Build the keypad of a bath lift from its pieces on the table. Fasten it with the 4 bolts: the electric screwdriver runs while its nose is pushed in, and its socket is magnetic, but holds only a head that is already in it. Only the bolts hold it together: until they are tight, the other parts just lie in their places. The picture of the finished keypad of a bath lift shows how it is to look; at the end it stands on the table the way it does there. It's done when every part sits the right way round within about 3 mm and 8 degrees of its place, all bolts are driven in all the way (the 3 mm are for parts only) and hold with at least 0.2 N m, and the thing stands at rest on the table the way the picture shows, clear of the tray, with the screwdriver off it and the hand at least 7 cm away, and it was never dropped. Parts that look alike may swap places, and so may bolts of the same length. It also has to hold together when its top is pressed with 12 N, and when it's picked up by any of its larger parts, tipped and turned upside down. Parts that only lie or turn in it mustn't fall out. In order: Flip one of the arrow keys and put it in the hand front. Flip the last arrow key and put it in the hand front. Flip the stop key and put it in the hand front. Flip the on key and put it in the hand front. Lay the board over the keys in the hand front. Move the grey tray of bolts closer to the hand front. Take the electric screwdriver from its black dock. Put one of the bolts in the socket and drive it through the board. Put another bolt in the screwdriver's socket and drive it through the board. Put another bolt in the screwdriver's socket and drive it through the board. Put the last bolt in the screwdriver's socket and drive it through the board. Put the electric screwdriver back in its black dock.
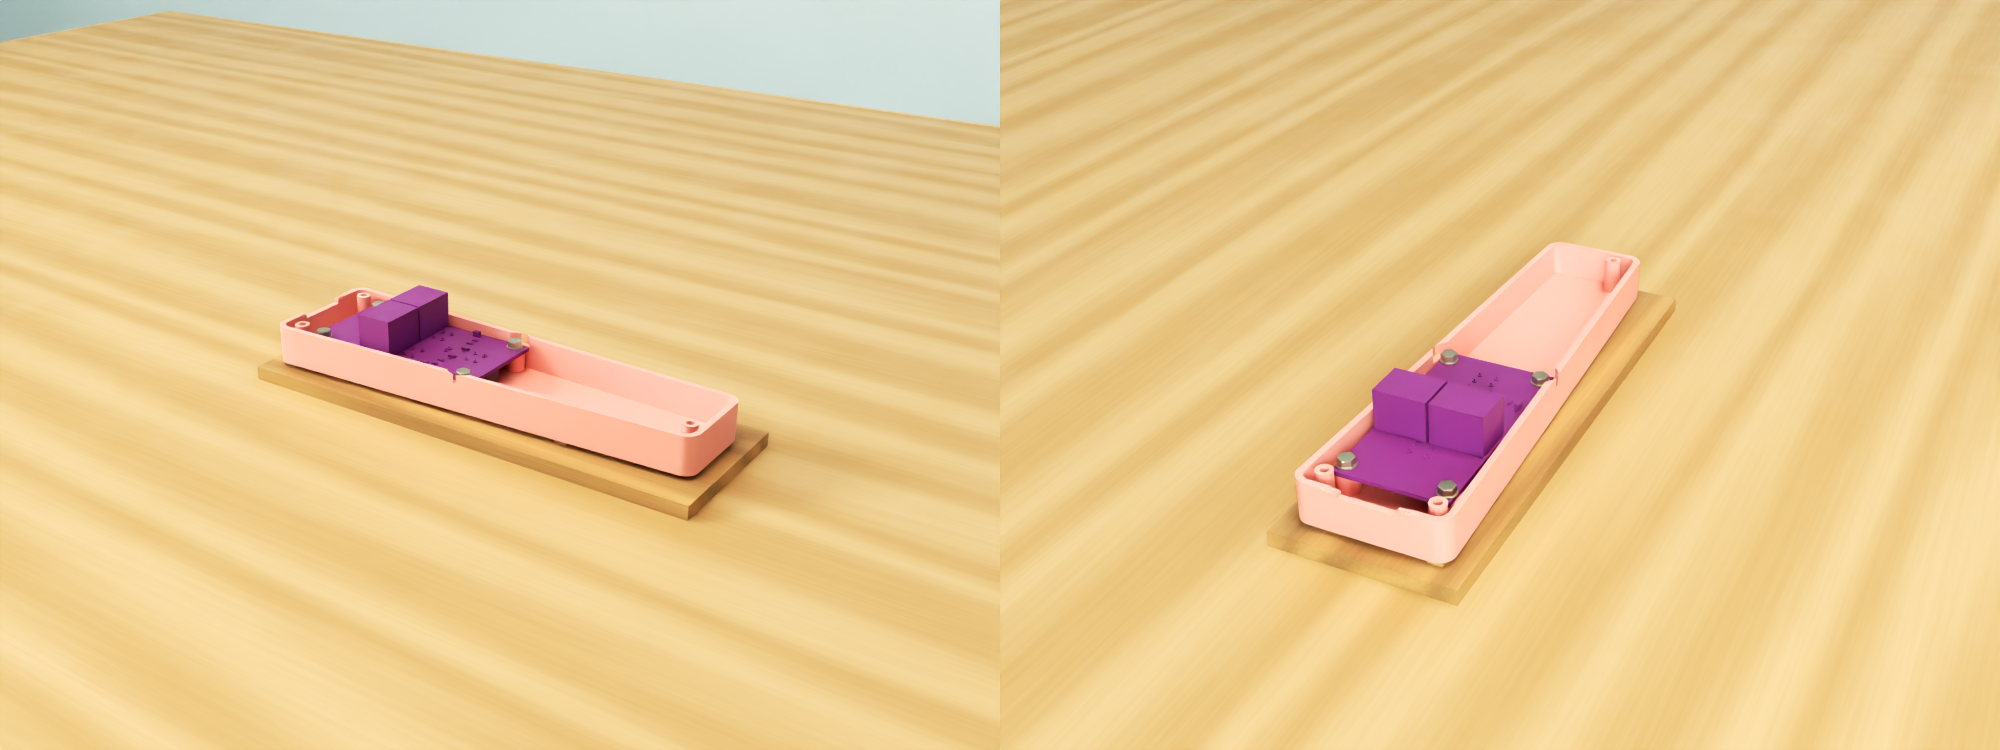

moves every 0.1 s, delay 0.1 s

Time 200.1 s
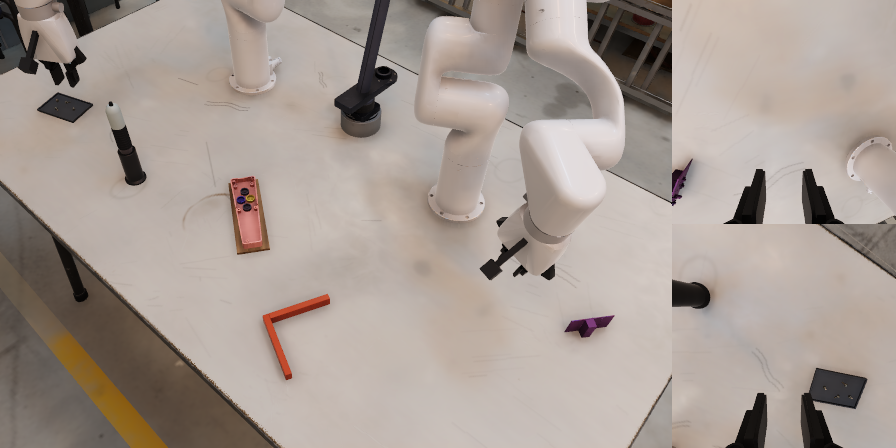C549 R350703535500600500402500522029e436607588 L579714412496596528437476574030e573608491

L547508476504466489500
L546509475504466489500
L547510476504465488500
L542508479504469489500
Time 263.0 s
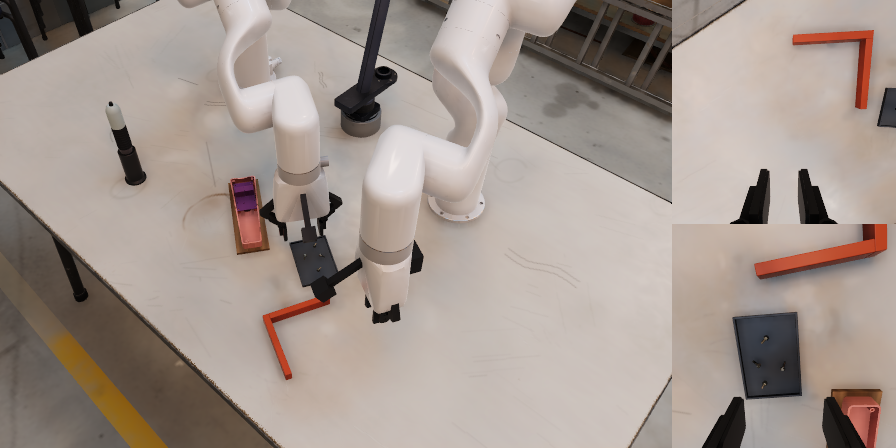C549 R480726444500600499401500484058e444631538 L513704384500600500468500595019e564607471

R466466520501513500500 L489499537500489500500
R465467521501514500500 L486501541500488500500e527501510
R464470522501514500500 L486502540500488500500
R462471521501514500500 L485504540500488500500
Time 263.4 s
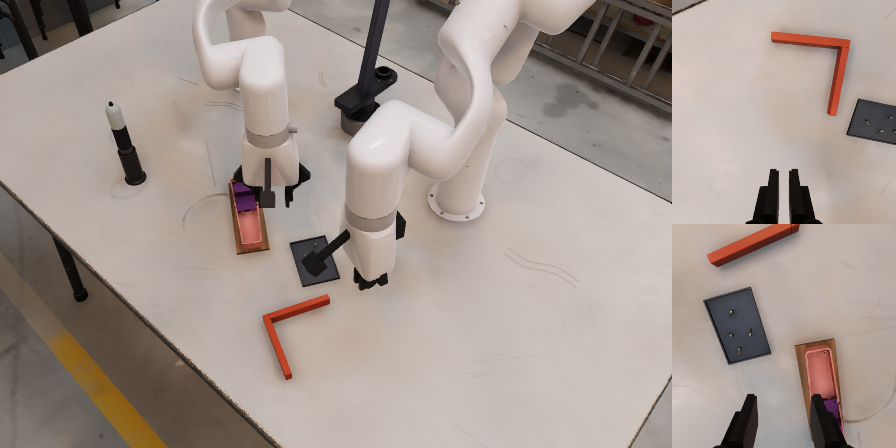C549 R467712453500600500400500503044e441620550 L508704399500600500453500588008e574607475

R460472519501514500500 L485506539500488500500
R460474521501514500500 L486507539501488500500
R460475521500515500500 L488507537501488500500
R460478523501515500500 L488509537501489500500
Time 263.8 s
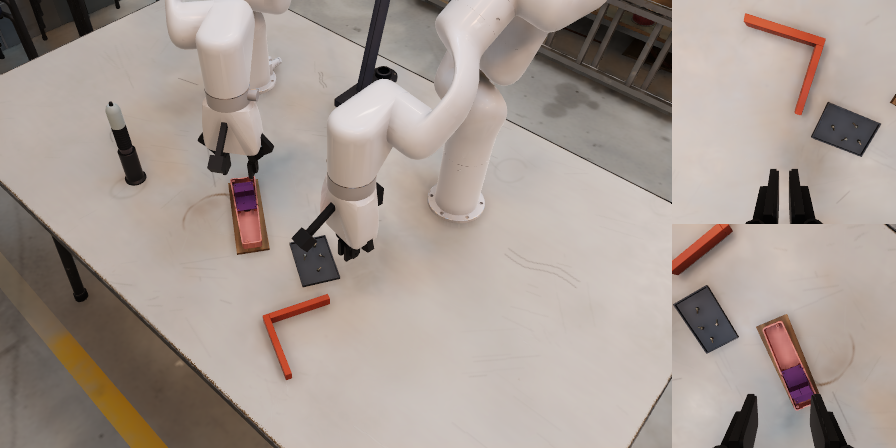C549 R450700462500600499403500523044e440613564 L503706416500600500438500578008e580608479

R459479523501515500500 L486511538500489500500
R458481524501515500500 L486511539500489500500
R459482524500516500500 L487511539500489500500
R457483525500517500500 L488512537500489500500
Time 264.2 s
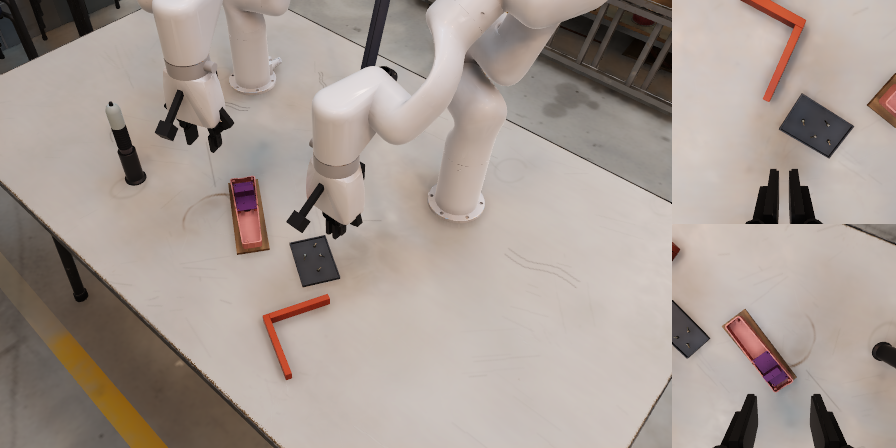C549 R433692472500600500410500544044e442609576 L497710432500600500426500567008e583609481

R458484525501516500500 L490513533500490500500
R455485525501516500500 L491513529501492501500
R455487525500516500500 L494513522501494501500
R456490525500516500500 L496513511500496501500
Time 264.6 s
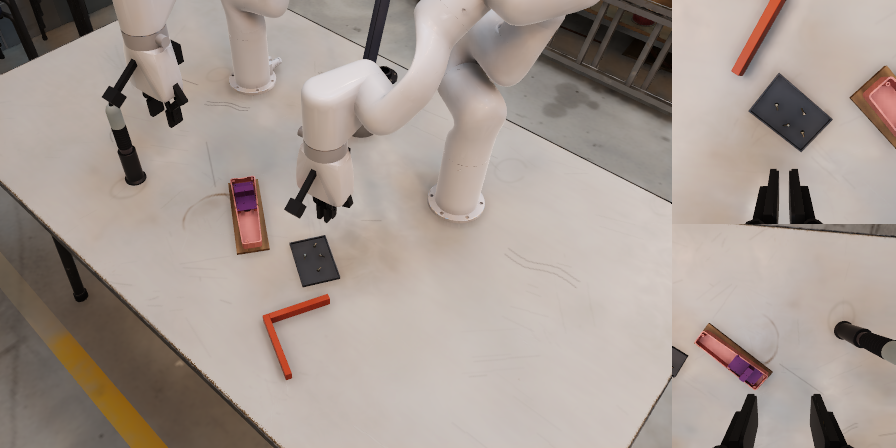C549 R415685483500600500424500565044e444607584 L493716446500600500417500556008e582609482

R454491525500517500500 L498513505
R455494525501517500500
R459497523501516500500 L500502500
R464498520500514500500
